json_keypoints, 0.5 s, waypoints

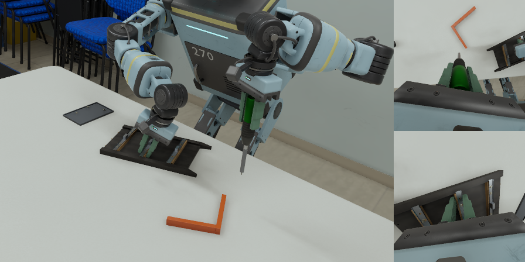R 507 59 788, 12 -32 -94, 35 -87 34, 17. L 501 385 1022, 2 0 -100, -33 -94 0, 31. Base. Camera 1242 784 1461, -70 -51 -50, -63 77 8
{"right": {"points": [491.8, 97.4, 900.9, 500.1, 75.1, 781.8, 513.0, 43.1, 794.4]}, "left": {"points": [498.8, 385.0, 1142.2, 492.4, 360.6, 1022.1, 509.5, 408.7, 1022.3]}, "base": [0.0, 0.0, 0.000]}

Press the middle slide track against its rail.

{"right": {"points": [491.5, 97.5, 900.6, 500.7, 73.1, 782.3, 512.0, 45.1, 793.3]}, "left": {"points": [498.4, 384.7, 1142.9, 497.3, 375.0, 1022.9, 504.0, 393.9, 1023.0]}, "base": [0.0, 0.1, 0.000]}
